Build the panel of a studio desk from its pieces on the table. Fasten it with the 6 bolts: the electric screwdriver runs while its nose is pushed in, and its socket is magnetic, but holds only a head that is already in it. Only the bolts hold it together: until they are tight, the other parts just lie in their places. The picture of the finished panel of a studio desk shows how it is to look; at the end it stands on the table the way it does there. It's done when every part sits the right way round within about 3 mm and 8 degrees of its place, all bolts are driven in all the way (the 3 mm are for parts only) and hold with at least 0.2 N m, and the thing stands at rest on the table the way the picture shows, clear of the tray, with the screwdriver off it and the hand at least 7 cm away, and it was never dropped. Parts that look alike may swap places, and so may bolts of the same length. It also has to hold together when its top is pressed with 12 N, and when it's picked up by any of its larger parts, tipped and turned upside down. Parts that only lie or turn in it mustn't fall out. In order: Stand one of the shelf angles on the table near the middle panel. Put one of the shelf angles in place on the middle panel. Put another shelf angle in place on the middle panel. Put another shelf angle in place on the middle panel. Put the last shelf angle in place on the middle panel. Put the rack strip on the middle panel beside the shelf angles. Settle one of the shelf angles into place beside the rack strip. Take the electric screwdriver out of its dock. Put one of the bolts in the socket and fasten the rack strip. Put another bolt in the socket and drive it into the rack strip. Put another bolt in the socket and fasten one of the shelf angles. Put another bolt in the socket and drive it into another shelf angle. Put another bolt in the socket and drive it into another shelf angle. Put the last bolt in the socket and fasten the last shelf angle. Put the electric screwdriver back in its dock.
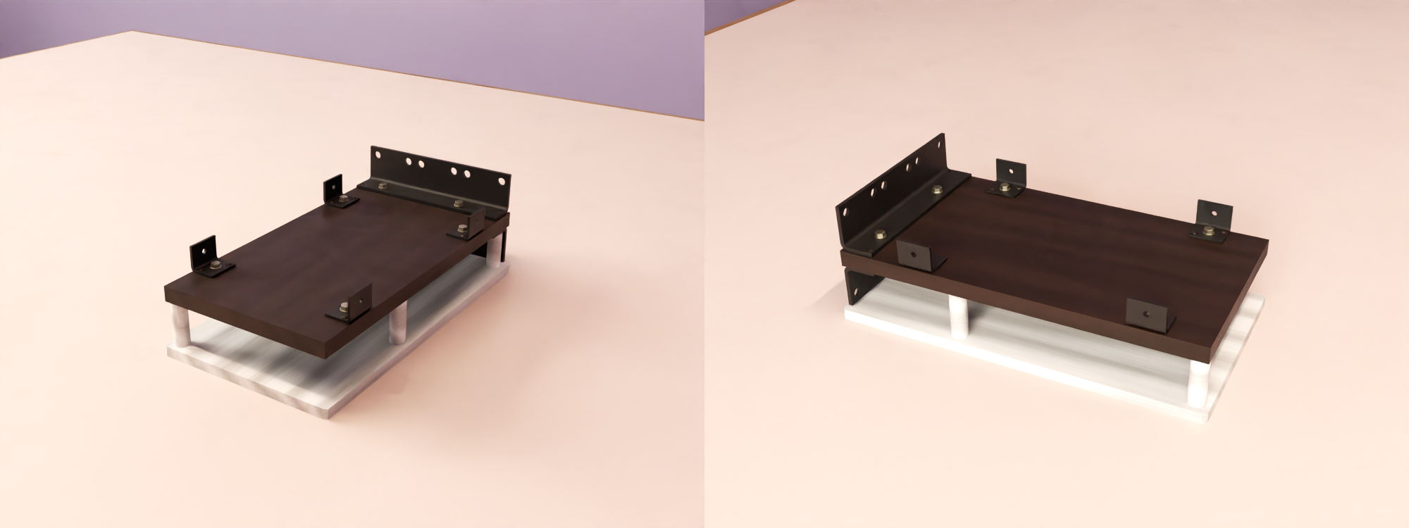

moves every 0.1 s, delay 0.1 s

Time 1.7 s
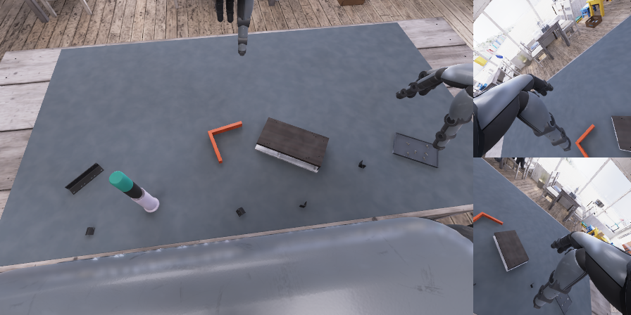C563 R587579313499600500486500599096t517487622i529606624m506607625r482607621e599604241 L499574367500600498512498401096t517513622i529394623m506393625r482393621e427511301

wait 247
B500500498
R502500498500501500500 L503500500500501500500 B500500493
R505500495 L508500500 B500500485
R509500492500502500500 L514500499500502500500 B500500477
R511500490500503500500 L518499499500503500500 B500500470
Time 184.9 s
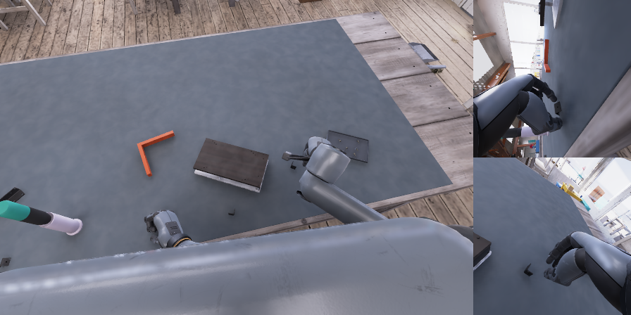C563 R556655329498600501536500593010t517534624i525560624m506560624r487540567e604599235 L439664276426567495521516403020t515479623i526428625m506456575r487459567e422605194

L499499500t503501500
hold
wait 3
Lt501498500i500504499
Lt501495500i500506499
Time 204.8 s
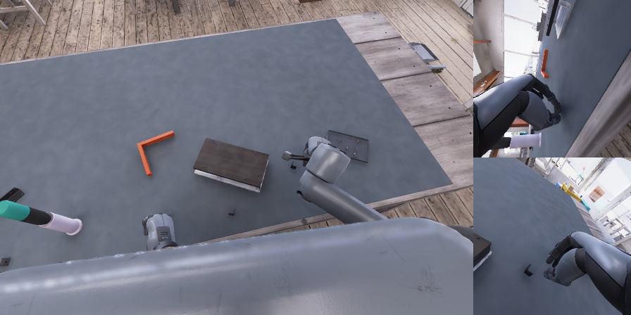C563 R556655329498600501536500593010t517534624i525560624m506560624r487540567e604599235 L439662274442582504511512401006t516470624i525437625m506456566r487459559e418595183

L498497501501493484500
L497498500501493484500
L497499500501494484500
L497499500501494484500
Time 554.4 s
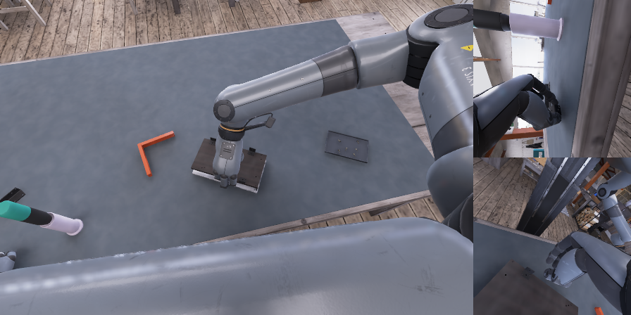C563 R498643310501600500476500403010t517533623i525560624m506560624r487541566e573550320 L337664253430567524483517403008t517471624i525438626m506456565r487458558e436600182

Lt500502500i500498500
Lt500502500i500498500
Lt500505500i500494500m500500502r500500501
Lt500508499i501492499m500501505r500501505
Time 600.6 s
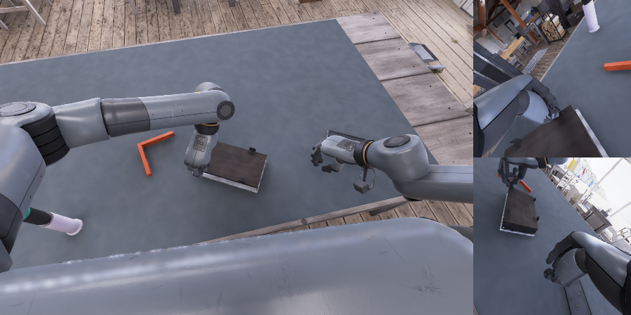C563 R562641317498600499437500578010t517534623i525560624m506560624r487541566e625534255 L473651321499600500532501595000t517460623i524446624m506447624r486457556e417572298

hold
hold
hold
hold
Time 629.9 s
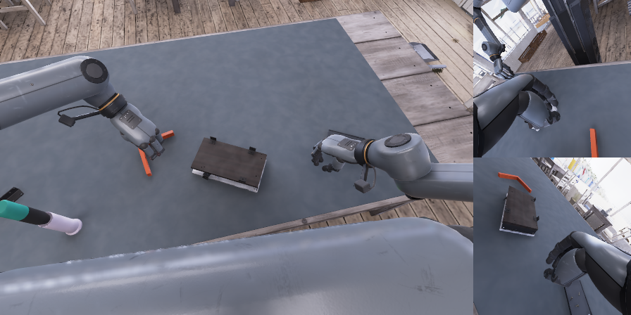C563 R562640317498600499438500578010t517534623i525560624m506560624r487541566e625533256 L436630326499600499409500541010t516467624i525440624m506440624r487460566e377551264

L470499506501470500500
L469498505500470500500
L469497504500471500500
L469497504501471500500
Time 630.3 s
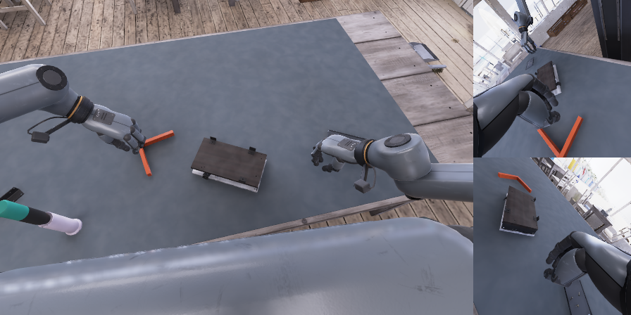C563 R562640317498600499438500578010t517534623i525560624m506560624r487541566e625533256 L422629328499600499400499497010t516467624i525440624m506440624r487460566e373544252

L467497505501470500500
L465498505500470500500
L463499504500470500500
L460501502500470500500
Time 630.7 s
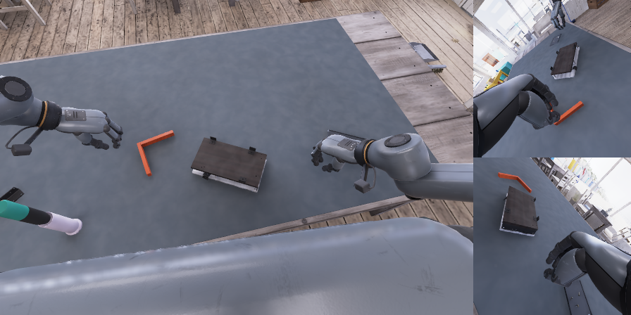C563 R562640317498600499438500578010t517534623i525560624m506560624r487541566e625533256 L406628330500600499412499453010t516467624i525440624m506440624r487460566e372537243

L456502500500471500500
L453503498501471501500
L452503498501472501500
L452504497500474501500
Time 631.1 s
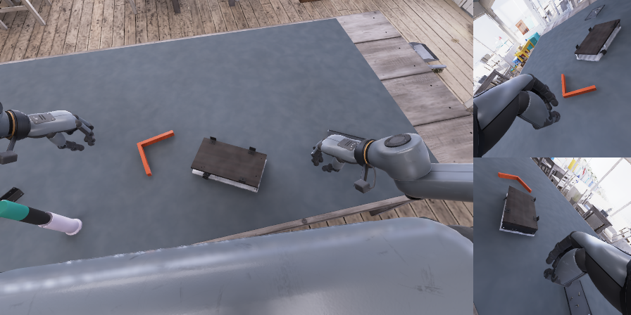C563 R562640317498600499438500578010t517534623i525560624m506560624r487541566e625533256 L386629329500600499441499419010t516467624i525440624m506440624r487460566e372532236

L451505498500475500500
L451505498500475500500
L451505496500475501500e500496499
L453506493500475501500
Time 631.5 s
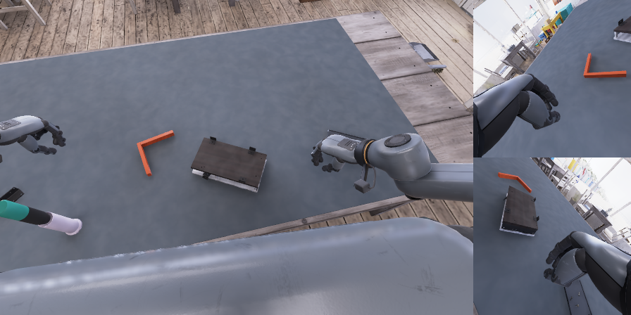C563 R562640316498600499437500578010t517534623i525560624m506560624r487541566e625533255 L364631327501600499477499403010t516467624i525440624m506440624r487460566e372531235

L457506490500476501500
L461507486500477501500
L463507483500479501500
L466508479500481500500
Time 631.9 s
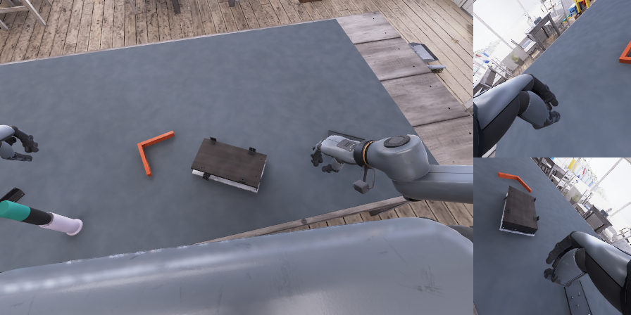C563 R562641316498600499437500578010t517534623i525560624m506560624r487541566e625534255 L346635321501600499512499401010t516467624i525440624m506440624r487460566e372532233

L467508478501481500500
L471509477501482500500
L474511475500483500500
L471512472500482500500
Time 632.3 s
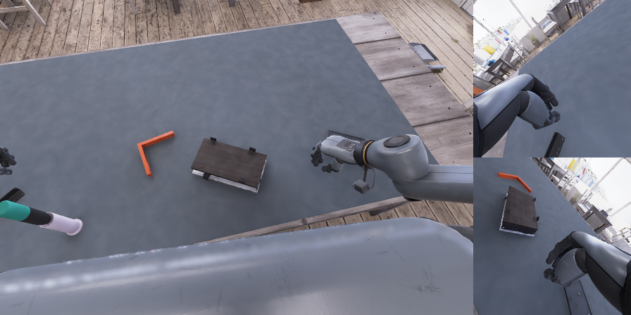C563 R562641317498600499437500578010t517534623i525560624m506560624r487541566e625534255 L334638311502600498538498407010t516467624i525440624m506440624r487460566e372535227

L467513470500480501500
L466514468500479501500
L466513468500479500500
L467513469500479500500
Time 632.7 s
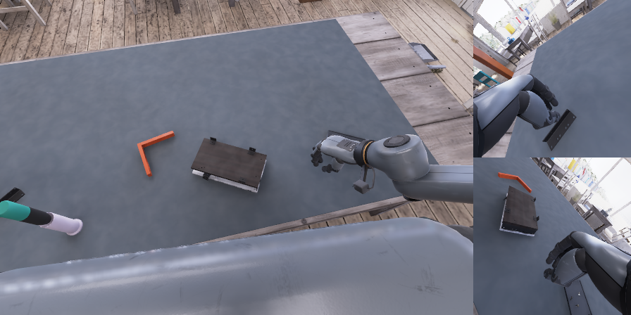C563 R562641317498600499437500578010t517534623i525560624m506560624r487541566e625534255 L320644297502600499564498423010t516467624i525440624m506440624r487460566e372541221

L470514470500481500500e500513496
L478517477500486500500
L489518489500492501500
L497514496
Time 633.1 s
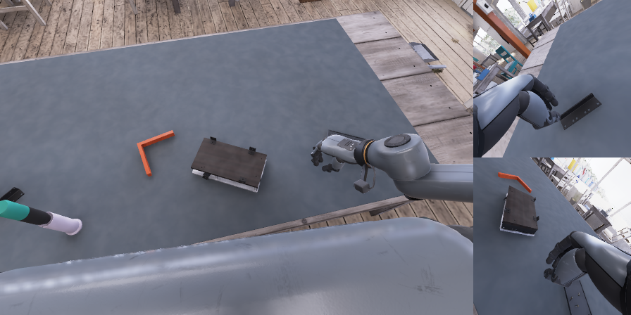C563 R562640317498600499438500578010t517534623i525560624m506560624r487541566e625533256 L309650286503600500581498441010t516467624i525440624m506440624r487460566e372547220

L499506499
L500501501
hold
hold
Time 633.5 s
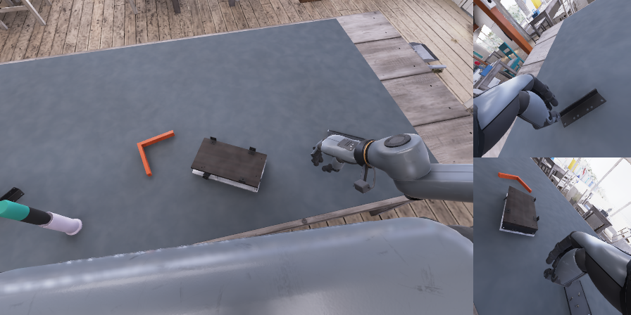C563 R562640317498600499437500578010t517534623i525560624m506560624r487541566e625533256 L308653286502600499581498442010t516467624i525440624m506440624r487460566e372549219

hold
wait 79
Rt499498501i500504501m500499500
Rt499488502i501515503m500493494
Rt500471502i503531503m500483474
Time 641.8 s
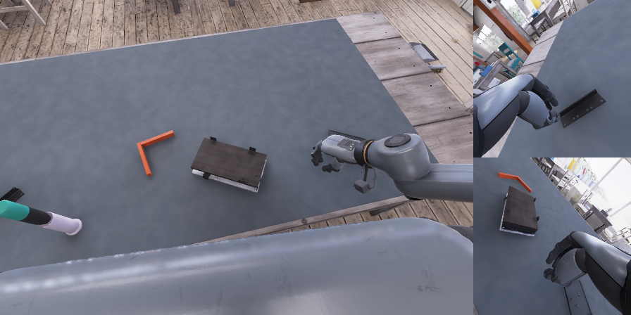C563 R562640317498600499438500578012t517532624i525562625m506559624r487541566e625533256 L308653286502600499581498442010t516467624i525440624m506440624r487460566e372549219

Rt500461499i503537499m500486461
Rt501466496i503529496m500493465
Rm500501477
Rm500501489
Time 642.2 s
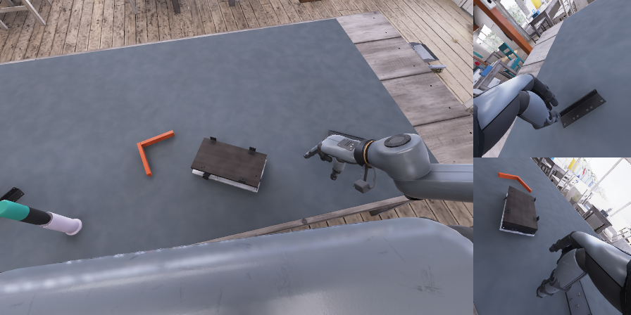C563 R562640317498600499438500578063t517493623i529601625m506543583r487541566e625533256 L308653286502600499581498442010t516467624i525440624m506440624r487460566e372549219

Rm500500495
hold
Rt500499500
hold
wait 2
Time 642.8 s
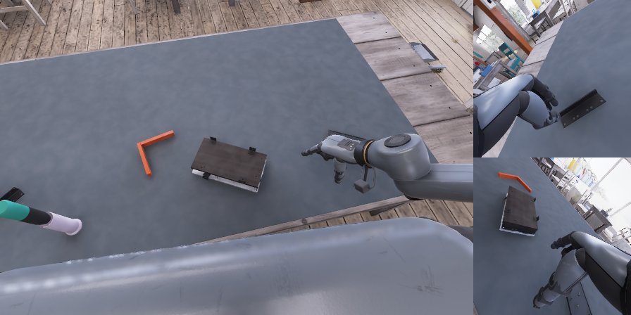C563 R562640317498600499438500578071t517487622i529605624m506544575r487541566e625533256 L308653286502600499581498442010t516467624i525440624m506440624r487460566e372549219

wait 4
R499500500t500508502i500498501
R491499498505496496500t500514502i500493501
R480497495512491491500t500517502i499489501
R469497492516488489500t500513500i499488500
R460499490516488489500t500510500i499489500
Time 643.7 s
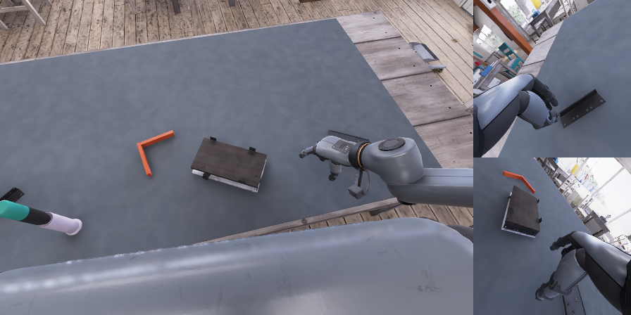C563 R556640315507599511431496572051t517502624i528595625m506544575r487541566e626539254 L308653286502600499581498442010t516467624i525440624m506440624r487460566e372549219

R455502490514489491500t500511500i499489500
R454504490512491493500t500514500i499488500
R454505490510493495500i499489500e488561500
R455505490509493495500t500502500
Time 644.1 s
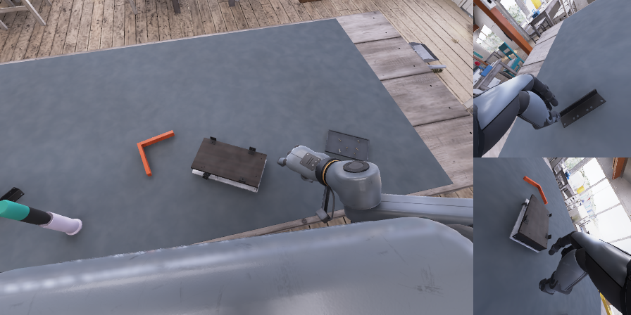C563 R537641312516593532420493560029t517516624i527580625m506544575r487541566e624566253 L308653286502600499581498442010t516467624i525440624m506440624r487460566e372549219

R456507490509494496500t500500499m500500499
R456508489508494497500t500507499i499491499m500500497r500500498
R456509490507495497500t501515497i499486497r500500497e471545504
R456510491507495498500t501516497i499485496m500500497r500500497
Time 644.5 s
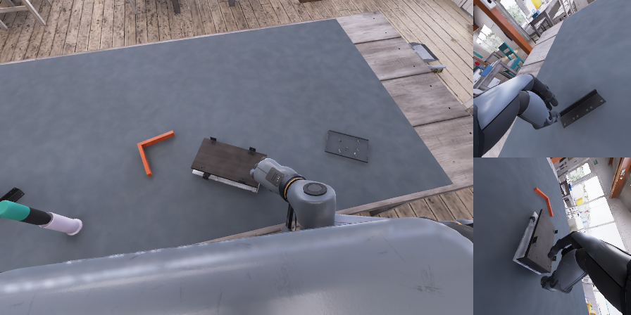C563 R518645308518587546414491551019t517522623i526571625m506544573r487541565e613589254 L309653286502600499581498442010t516467624i525440624m506440624r487460566e372550219

R456510491507495498500t499496501i500504501m500500502r500500502
R457511490506495498500t499490502
R458510490506495498500e465529505
R460510492506496498500
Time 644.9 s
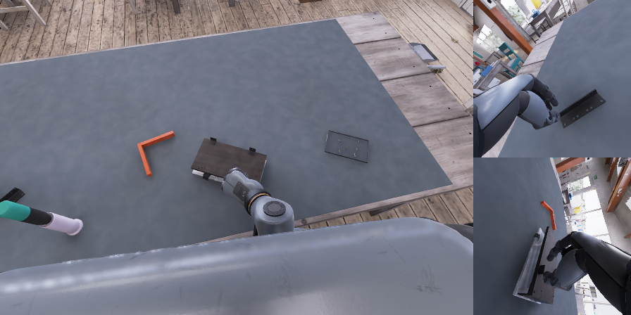C563 R498650304517581556411489544018t517523623i526571625m506544574r487541566e597604256 L309654286502600499581498442010t516467624i525440624m506440624r487460566e372550219

R471512499504497499500
R485514507502498500500
R496515511501499500500
R502514512
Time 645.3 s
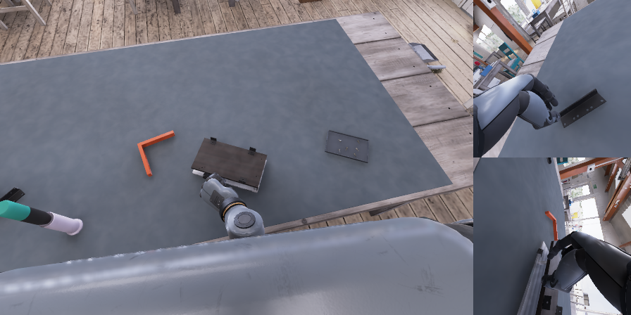C563 R488655305517577561409489540021t517521623i526572625m506544575r487541566e589609258 L309654286502600499581498442010t516467624i525440624m506440624r487460566e373550219

R503509508
R502503503
hold
hold
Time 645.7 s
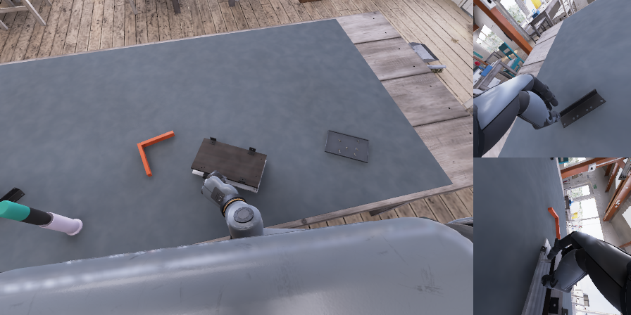C563 R488658307517577561409488540021t517520623i526572625m506544575r487541566e589609258 L309653286502600499581498442010t516467624i525440624m506440624r487460566e372550219

hold
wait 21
R501499502
R502499504
R502498504
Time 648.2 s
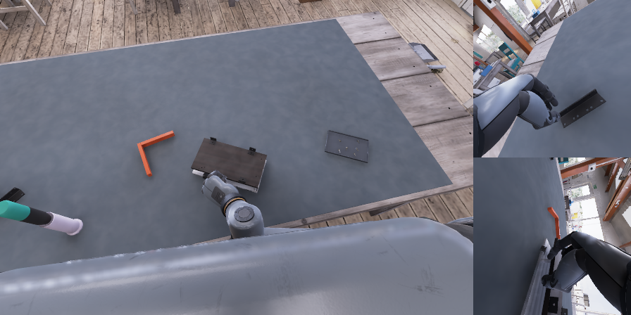C563 R489658308517577561409488540021t517520623i526572625m506544575r487541566e590609259 L309653286502600499581498442010t516467624i525440624m506440624r487460566e372550219

R501498504
R501499504
R501500504
R501500504
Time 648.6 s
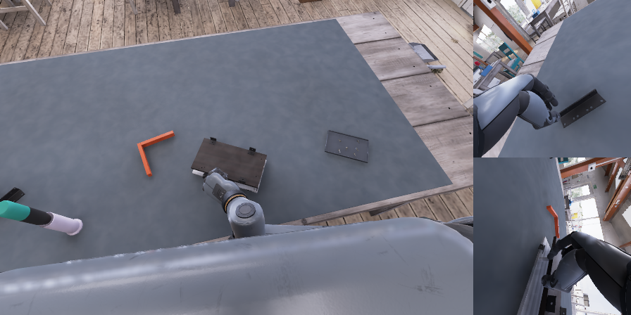C563 R489657310517577561409488540021t517520623i526572625m506544575r487541566e590608259 L309653286502600499581498442010t516467624i525440624m506440624r487460566e372550219

R502500504
R502500505
R502500506
R502500507
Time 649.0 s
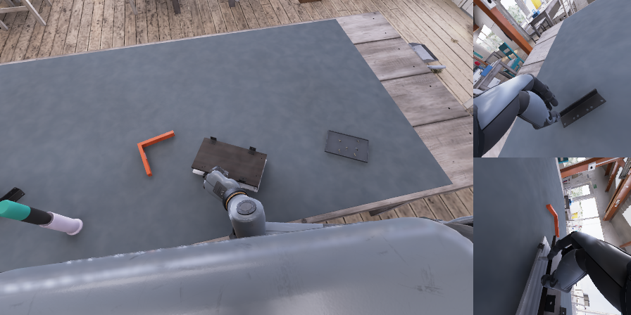C563 R490657311517578561409488540021t518520623i526572625m506544575r487541566e590608260 L309653286502600499581498442010t516467624i525440624m506440624r487460566e372550220

R502500507e502497507
R503500507t498500500
R503500506
R502500506
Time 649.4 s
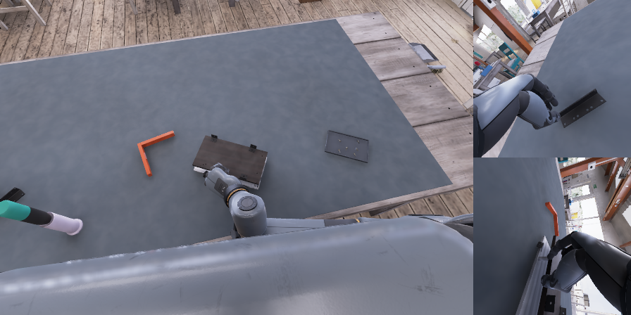C563 R491657314517578561409488540021t517520623i526572625m506544575r487541566e591607262 L309654286502600499581498442010t516467624i525440624m506440624r487460566e372550220

R502500506
R502500506
R502500506
R502500506
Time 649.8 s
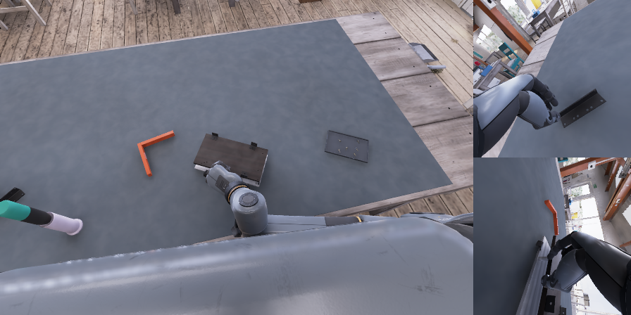C563 R491657316517578561409488540021t517520623i526572625m506544575r487541566e591607263 L309654286502600499581498442010t516467624i525440624m506440624r487460566e372550220

R502500506
R502500506
R502500506t498501501i500501500
R502500506
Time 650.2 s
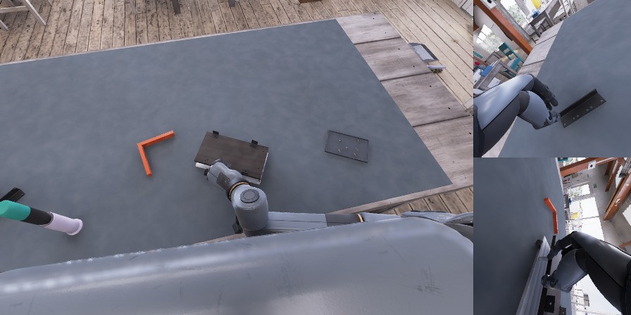C563 R492657318517578561409488540021t517520624i526572625m506544575r487541566e591606264 L309654286502600499581498442010t516467624i525440624m506440624r487460566e372550220

R503501506t498501500
R503501506
R502500506t499501499
Ri500499500
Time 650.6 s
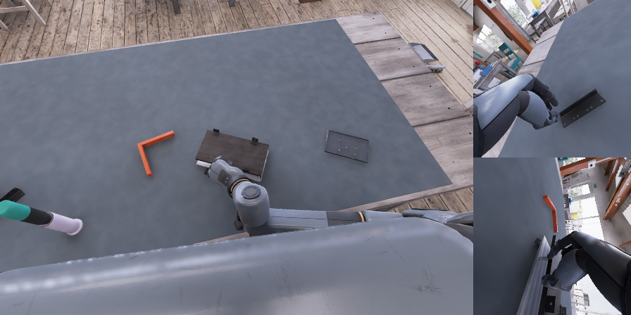C563 R492657320517578561409488540021t516521624i526573625m506544575r487541566e592606264 L309654286502600499581498442010t516467624i525440624m506440624r487460566e372550220

R501500502
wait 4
Rt500500499
Rt500499500
Rt500499500
hold
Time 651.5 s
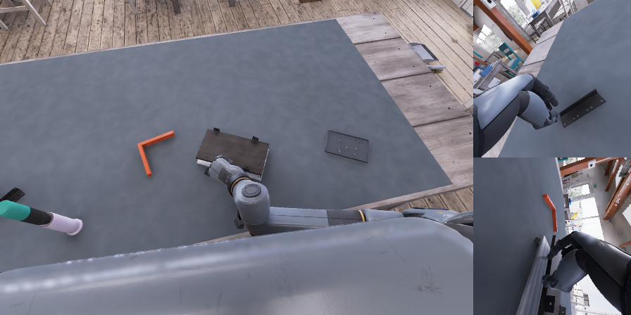C563 R493657320517577561409488540021t517520623i526572625m506544575r487541566e592606265 L309654286502600499581498442010t516467624i525440624m506440624r487460566e372550219

Rt501500500
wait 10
Ri500499499
hold
hold
hold
Ri500501500
hold
Ri500501501
hold
hold
hold
hold
hold
hold
Ri500501500
hold
Ri500502500
hold
hold
hold
Ri500501501
hold
hold
hold
